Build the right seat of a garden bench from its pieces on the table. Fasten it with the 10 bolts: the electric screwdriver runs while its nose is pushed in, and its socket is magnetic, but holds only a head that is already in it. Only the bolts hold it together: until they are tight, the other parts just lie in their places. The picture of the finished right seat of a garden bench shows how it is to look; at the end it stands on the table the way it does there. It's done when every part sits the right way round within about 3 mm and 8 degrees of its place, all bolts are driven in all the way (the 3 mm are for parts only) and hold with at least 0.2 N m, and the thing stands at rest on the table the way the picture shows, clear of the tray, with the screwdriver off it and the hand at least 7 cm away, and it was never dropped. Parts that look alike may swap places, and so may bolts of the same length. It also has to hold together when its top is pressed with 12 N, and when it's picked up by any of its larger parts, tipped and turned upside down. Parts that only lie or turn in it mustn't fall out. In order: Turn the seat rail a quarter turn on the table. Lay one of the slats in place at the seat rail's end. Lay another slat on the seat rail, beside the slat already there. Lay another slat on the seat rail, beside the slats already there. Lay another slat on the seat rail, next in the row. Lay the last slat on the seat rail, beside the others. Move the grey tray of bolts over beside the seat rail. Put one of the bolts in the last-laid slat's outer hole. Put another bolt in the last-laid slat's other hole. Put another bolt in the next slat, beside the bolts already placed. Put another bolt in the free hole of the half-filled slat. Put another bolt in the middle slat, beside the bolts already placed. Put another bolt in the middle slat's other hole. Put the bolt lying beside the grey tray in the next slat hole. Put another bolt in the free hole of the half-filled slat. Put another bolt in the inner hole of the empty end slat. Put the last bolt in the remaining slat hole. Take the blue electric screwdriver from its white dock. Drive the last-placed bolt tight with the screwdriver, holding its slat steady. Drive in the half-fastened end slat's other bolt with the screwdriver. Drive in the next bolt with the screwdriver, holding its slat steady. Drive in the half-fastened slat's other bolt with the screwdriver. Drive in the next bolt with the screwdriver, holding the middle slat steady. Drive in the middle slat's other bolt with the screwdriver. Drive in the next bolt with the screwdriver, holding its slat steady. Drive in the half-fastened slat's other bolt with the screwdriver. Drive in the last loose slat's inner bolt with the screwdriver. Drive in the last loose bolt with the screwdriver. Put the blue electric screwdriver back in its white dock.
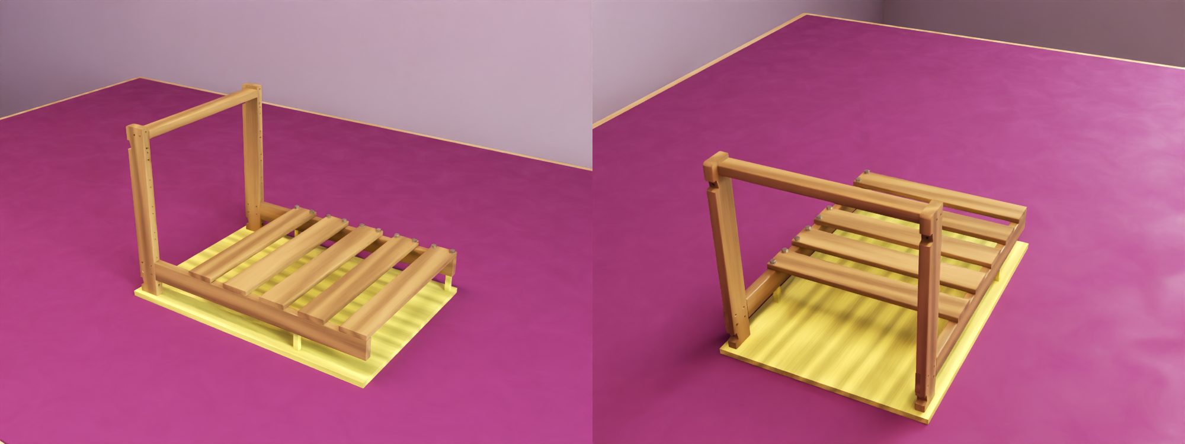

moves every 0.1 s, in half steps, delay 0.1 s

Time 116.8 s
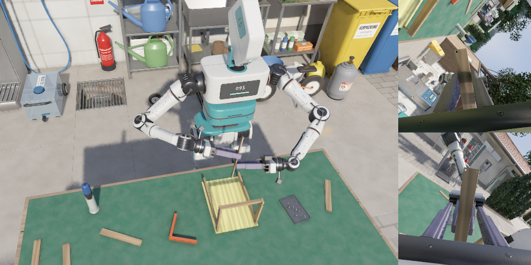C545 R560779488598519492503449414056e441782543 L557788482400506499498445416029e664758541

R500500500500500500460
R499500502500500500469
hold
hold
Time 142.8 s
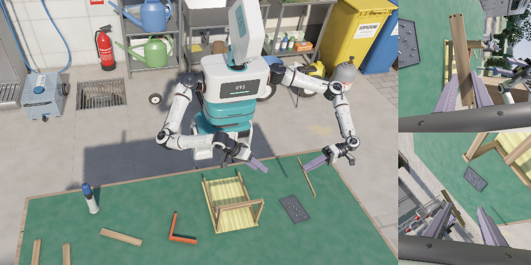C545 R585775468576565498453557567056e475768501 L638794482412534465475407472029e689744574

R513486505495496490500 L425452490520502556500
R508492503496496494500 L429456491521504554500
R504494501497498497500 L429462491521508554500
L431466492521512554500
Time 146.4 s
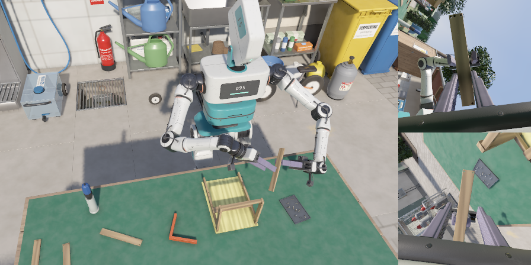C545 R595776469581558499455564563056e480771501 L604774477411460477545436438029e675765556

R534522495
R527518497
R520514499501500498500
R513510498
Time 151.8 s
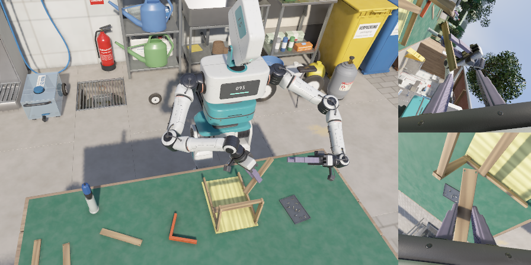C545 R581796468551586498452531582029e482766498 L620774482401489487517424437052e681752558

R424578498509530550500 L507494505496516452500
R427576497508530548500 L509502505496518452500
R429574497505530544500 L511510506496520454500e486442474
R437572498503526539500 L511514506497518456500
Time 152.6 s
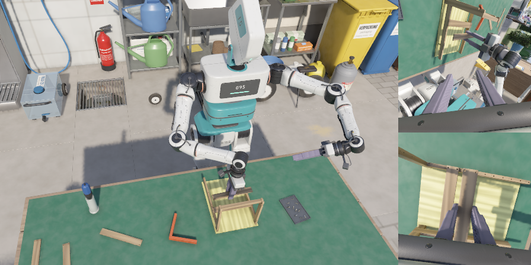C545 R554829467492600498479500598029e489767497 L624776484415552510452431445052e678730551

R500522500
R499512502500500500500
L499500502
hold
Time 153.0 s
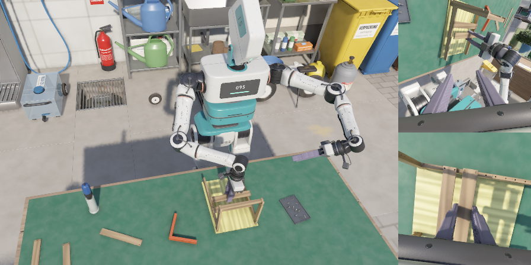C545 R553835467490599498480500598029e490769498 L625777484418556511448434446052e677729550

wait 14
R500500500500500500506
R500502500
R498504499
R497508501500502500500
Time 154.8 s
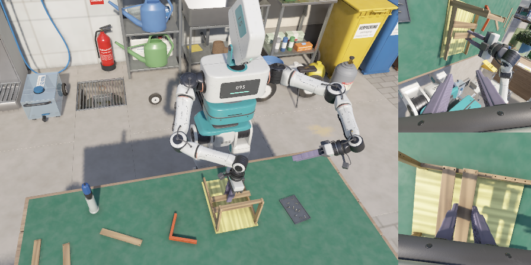C545 R553835467490599498480500598029e490769498 L624777484418556511448434446052e677729550

R497508501
R498508499
R496510499
R497510501
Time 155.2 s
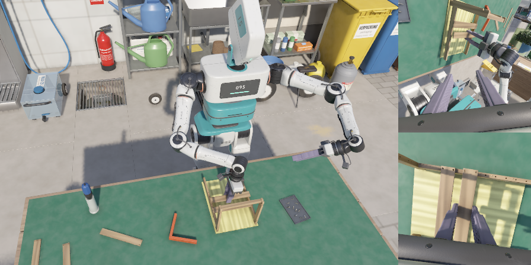C545 R553837467490599498481500598029e490769499 L624777484418556511448434446052e677729550

R498508499
R501506498
R501506498
R502506501
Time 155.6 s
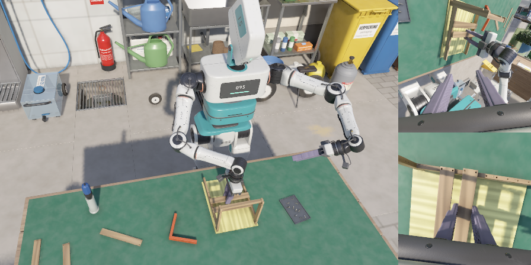C545 R552839467490599498481500598029e490770499 L624777484418556511448434446052e677729550

R501506503
R501506503
R502506501
R500506500
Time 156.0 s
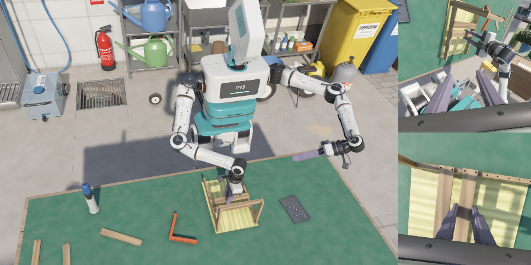C545 R553840467490599498481500598029e490771499 L624777484418556511448434446052e677729550

R500506500
hold
R500500500
hold
hold
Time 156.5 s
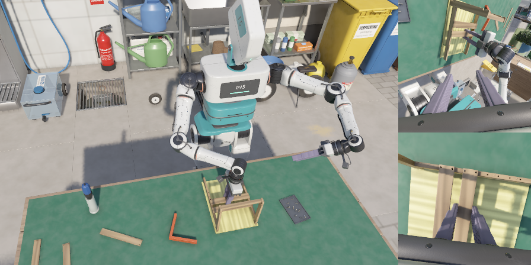C545 R553840467490599498481500598029e490771499 L624777484418556511448434446052e677729550

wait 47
R500500500500500500514
R500500500500500500505
hold
hold
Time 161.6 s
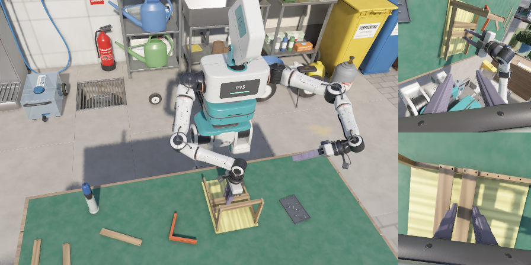C545 R553840467490599498481500598042e490771499 L624777484418556511448434446052e677729550

hold
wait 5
R500498500
R499492502
R500484500
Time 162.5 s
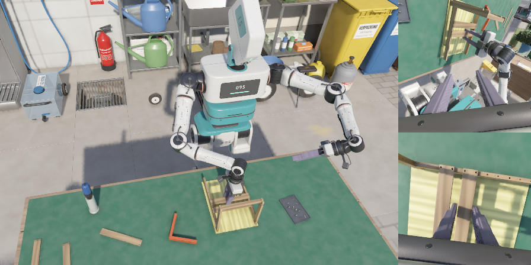C545 R553840467490599498481500598034e490771499 L624777484418556511448434446052e677729550

R500472500
R499456497500496500500
R496438494499486497500
R490422492498472495500
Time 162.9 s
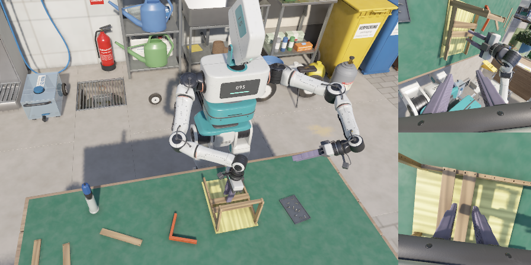C545 R553832467491600498478500598034e489768498 L625777484418556511448434446052e677729550

R483410489496456492500
R479404486495444490500
R480400484491434490500
R480402484488430491500
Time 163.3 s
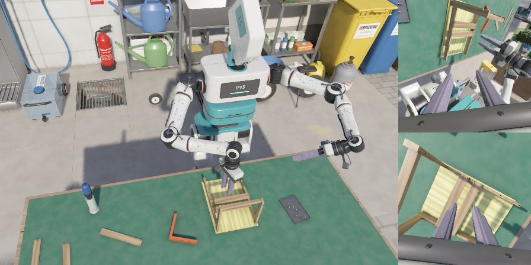C545 R548811464500600491445507583034e481760496 L624777484418556511448434446052e677729550

R479408486488430493500
R478418485485430495500
R475430482482430496500
R475442482481432495500
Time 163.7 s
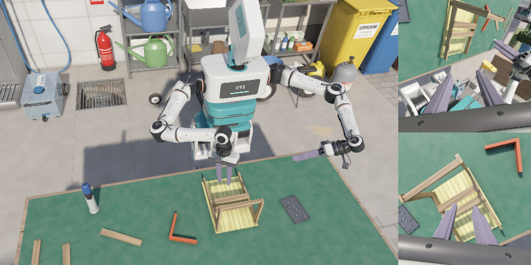C545 R543792462512598482410518540034e469750497 L625777484418556511448434446052e677729550

R478454485482440498500
R483466489484454498500
R490478492489470500500
R493490495494482500500
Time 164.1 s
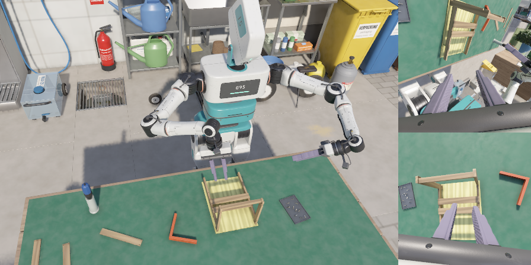C545 R537783459522595476403523499034e459746501 L624777484418556511448434446052e677729550

hold
R500500500500498500500
R500500500
hold
hold
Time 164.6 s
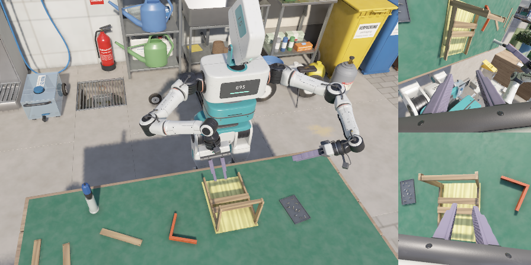C545 R537782458524594476403523492034e457746502 L625777484418556511448434446052e677729550

B500500501
R504500499 L504500501 B499500505
R511500500500498500500 L509500505500498500500 B499500511
R520500499500496500500 L516500510500496500500 B498500517
R524500498500496500500 L519500513500494500500 B497500522
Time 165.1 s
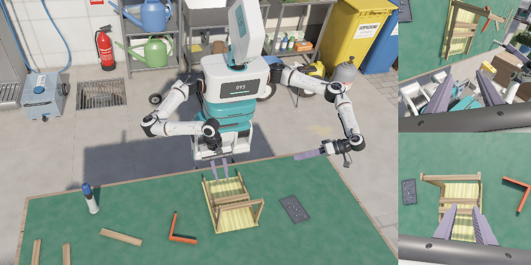C545 R540782458524594477403523490034e460746501 L627777486418556509449434445052e678729553

R523500500500496500500 L519500513 B496500528
R523500500500496500500 L518500515500496500500 B495500534
R523500500500494500500 L518500515500494500500 B495500539
R525500503 L515500516 B494500544
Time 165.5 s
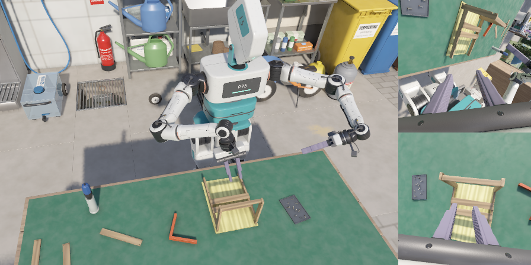C545 R556782459527594480405523479034e472746493 L639777498417556499456434439052e684729571

R523500502498496499500 L515500516500496500500 B494499549
R520498503498494499500 L513500516500496500500 B493499553
R520498503 L512500515500496500500 B492500558
R521500506500496500500 L513500516500496500500 B492500562
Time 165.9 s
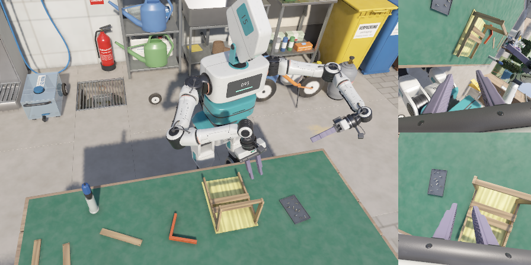C545 R580782464530594485411523461034e491746483 L655777518419556484468434432052e686729599

R519500507500496500500 L513500517500496500500 B492499566
R515500505500496500500 L508498514500496500500 B491499569
R513500505 L504498512 B490500572
R512498507498498499500 L506500513500498500500 B490500575
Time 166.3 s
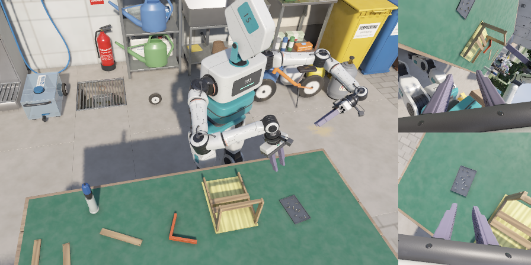C545 R609782478533594493422523441034e518746477 L669777547425556465485434427052e681729634

R512500509 L506500513 B490499578
R510500508500498500500 L503500510500498500500 B490499579
R507500505 L499500508500498500500 B489499580
R505500504500498500500 L499500508500498500500 B489499582
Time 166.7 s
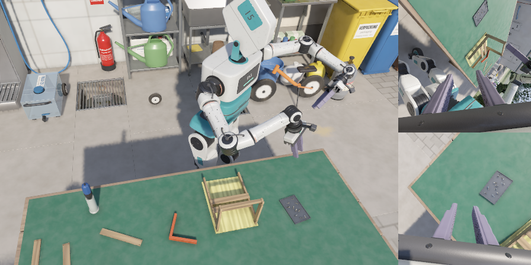C545 R636782501533594501440522423034e548746477 L676777583437556447504434425052e666729670

R504500506 L500500506 B489499583
R502498505501498498500 L501500504 B489499583
B489499583
B489499582
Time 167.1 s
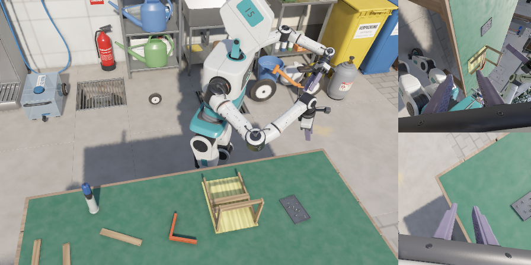C545 R656782531532594510463522410034e578746485 L672777621453556432524434429052e639729703

B490499581
R499500497 L501500498 B490500580
R499502496500502500500 L502500494 B490500578
R498500495 L502500494 B490499576
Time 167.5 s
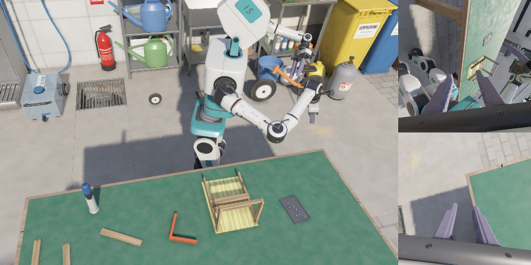C545 R667782563528594518487523404034e603746499 L660777655472556422541434438052e608729725

R497500490 L502498490500502500500 B490499573
R497500486500502500500 L504498489 B491499570
R498500487 L506500489500504500500 B491500567
R498500487500502500500 L508502490 B492500564
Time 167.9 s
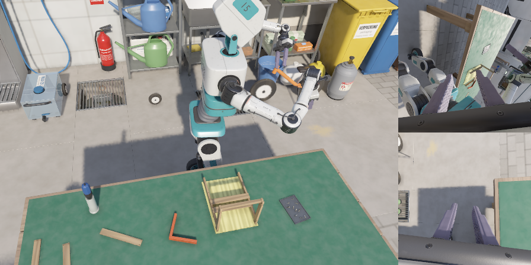C545 R669782592524594524508523403034e621746515 L643777680490556418554434448052e576729737

R498500487500504500500 L508500490500504500500 B492500559
R500500483500504500500 L509498486 B493499555
R501500479500504500500 L511500483499504502500 B493499550
R501500479500504500500 L512500485499504502500 B494500546
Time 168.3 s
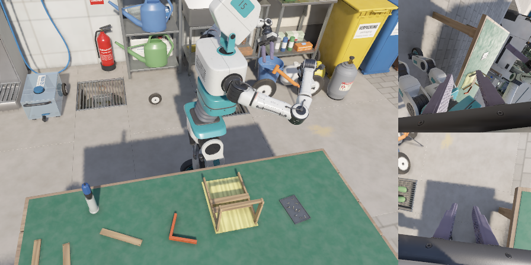C545 R666782614519594527524522405034e633746530 L626777696503556417561433458052e551729741

R502500482501504498500 L513500488500504500500 B495500541
R502500482501504498500 L513500488500504500500 B495500535
R504500478500504500500 L516500485500504500500 B496500530
R503500475499504502500 L517500483500504500500 B497500524
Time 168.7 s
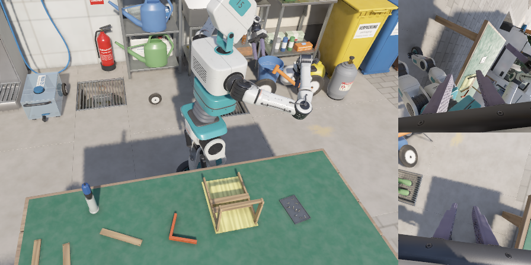C545 R663782627517594529533522408034e639746539 L614777704511555418566434464052e536729741

R504500476500506500500 L518500485500506500500 B498500519
R504500476500506500500 L518500485502506501500 B498500513
R504500476500506500500 L517500483502504501500 B499500507
R503500474500504500500 L519500483500504500500e527494491 B498500500
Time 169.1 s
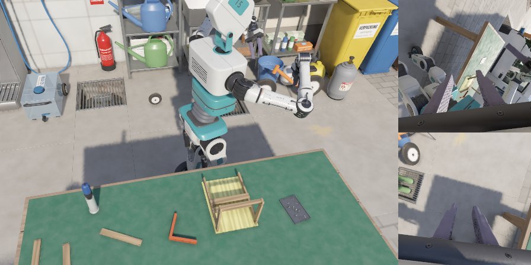C545 R661782629517594529535522409034e641746541 L611777706513556418567434465052e533729739

R505502470500506500500 L521500482500506500500 B494500492
R505500470500506500500 L523500478501508498500 B487500483
R502498465500506500500 L522500474501508498500 B480500474
R502498460502508501500 L522498474500506500500 B473501466
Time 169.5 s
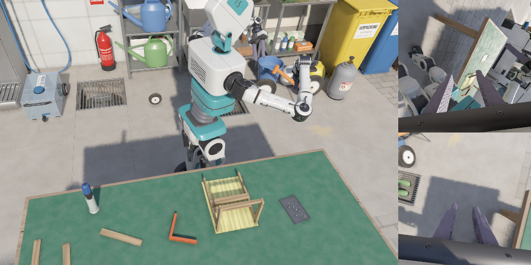C545 R661782619519594528529522407034e635746531 L616777698507556417564434461052e540729734

R502500460502508501500 L523498472500506500500 B466501458
R498500463500508500500 L521498471500508500500 B460502450
R496498464500506500500 L517498470500508500500 B455502443
R495498466500506500500 L516500474500506500500 B451503437
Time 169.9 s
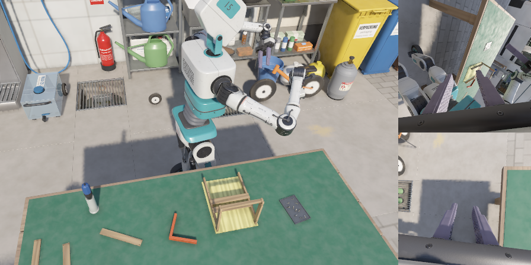C545 R647782587523594525510523403034e607745505 L618777673491556417556434450052e551730720

R496498471500506500500 L513500477501504498500 B447504432
R494500475500506500500 L508500477501504498500 B444504428
R492500480 L507500481500504500500 B441504425
R494500483497502501500 L506500483 B440504422
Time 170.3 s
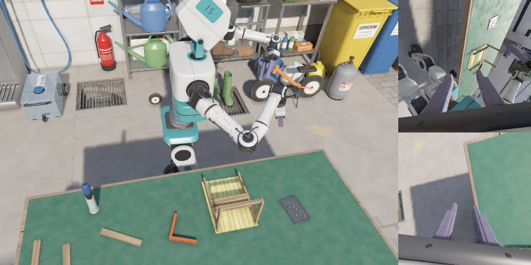C545 R617782546529594518486523404034e558745476 L610777638471556422541434437052e557731697

R494498487497504501500 L503500486500502500500 B439505421
R496498494 B439505421
L500500500 B439504422
L501498503 B441504425
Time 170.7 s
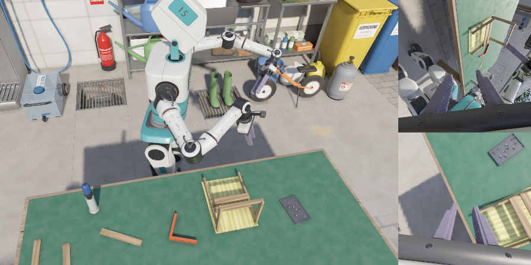C545 R572782513532594509461522411034e497744461 L590777603451556433523434429052e554731673

R505500504500498500500 L501500504 B444504428
R509500512 L502500513500496500500 B447504432
R512500515500498500500 L504500518 B451503437
R516500514500496500500 L505500521498496499500 B456502443
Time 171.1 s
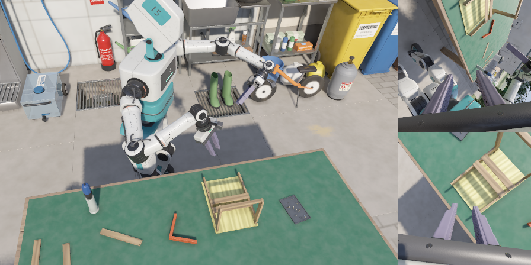C545 R527782497534594502442523422034e443744462 L564777580438556445507434425052e544731657

R521500514500494500500 L505502521498494499500 B461501450
R524500517499494502500 L510502525500494500500 B467501457
R526500522499494502500 L510500531500494500500 B473501465
R530502524500494500500 L511502534500494500500 B479501474
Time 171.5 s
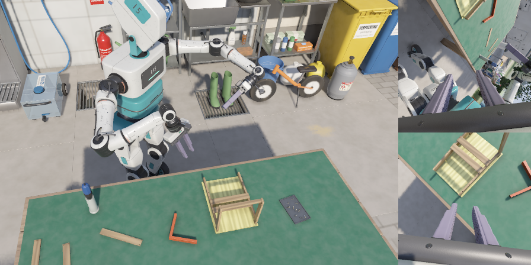C545 R497781493534594498433523429034e410745471 L545777572432556453497434425052e536731652

R532502522500492500500 L513502535500492500500 B486500483
R533500521500492500500 L511500534500492500500 B494500492
R529502519500494500500 L510502531500494500500 B503500494
B513500485
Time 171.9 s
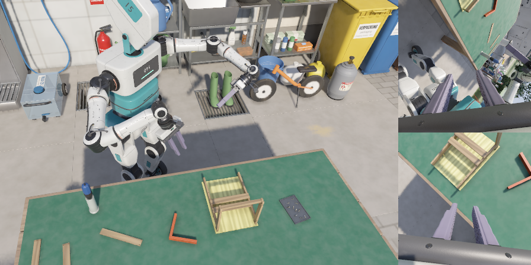C545 R492781497534594498433523429034e404746476 L539777575432556453497434425052e533730659

R495502492500502500500 L500500489502502501500 B523499471
R473502475500506500500 L490500462502508501500e502496454 B533498458
R459504472502510501500 L485502452500510500500 B541498447
R460502477502510501500 L486502457500510500500 B547498438
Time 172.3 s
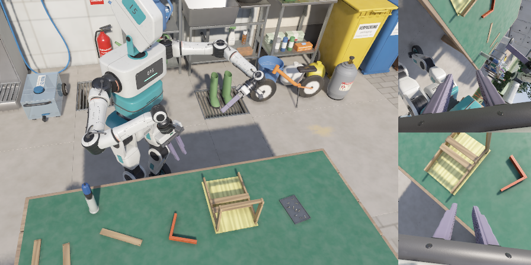C545 R489781485533594494427522436034e400746471 L543777559428556459490434426052e544730641

R467500486500508500500 L486500467500510500500 B552497432
R472502490500506500500 L486500474500506500500 B555496429
R479502492502504501500 L490502481502504501500 B555496429
R490500498 L495500492 B553497431
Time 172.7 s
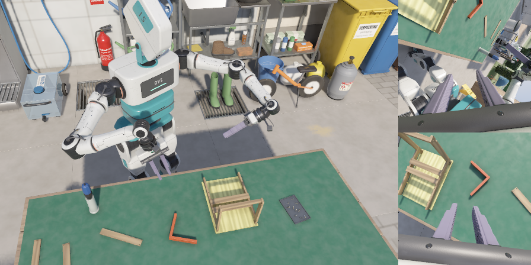C545 R472782456531594486412523458034e381745465 L544777512419556481471433431052e563731590

R502498501 L499500502 B549497436
R512498502500498500500 L507500511498496499500 B544497444
R521498501500496500500 L513500516498494499500 B536498454
R531498503499494502500 L522498523500492500500 B527499465
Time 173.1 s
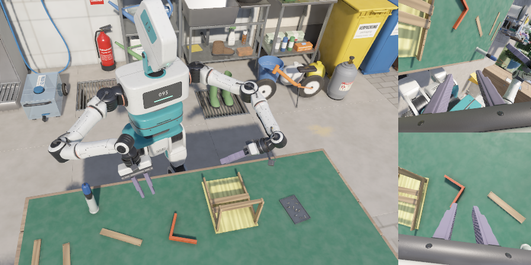C545 R458782433528594481406523476034e371745460 L540777474417556498457434438052e574731546

R540498506497492501500 L530498530500490500500 B517500478
R547498504498490499500 L535498534498488499500 B506500491
R550498503500488500500 L535498534498488499500
R538498505500490500500 L528496529500492500500
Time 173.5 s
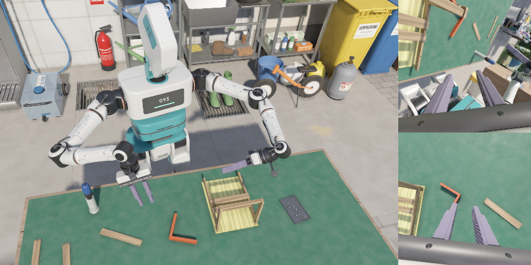C545 R460782426527594480405523478034e375746455 L542777465417556498457434439052e582730539

R523500502 L517500517500496500500
R511502498 L507502505
L501500503
hold
